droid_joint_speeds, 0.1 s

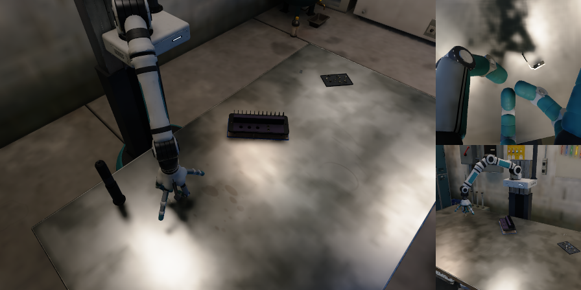R joints 28 63 77 0 40 144, 611 -295 54, 0 0 -100, -99 -14 0, 15, tips 0 -16 133, 112 -37 129, 9 13 132, -9 13 132, -113 -36 129. Torso joints 755. Base. Camera 1119 -577 973, -46 46 -76, 72 70 -1

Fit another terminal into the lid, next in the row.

[0.20, 0.21, -0.09, 0.00, -0.11, -0.09, 0.90, 0.000, 0.000, 0.000, 0.000, 0.000, 0.000, 0.000, 0.000, 0.000, 0.000, 0.000, 0.000, 0.000, 0.000, 0.000, 0.000, 0.000, 0.000, 0.00]
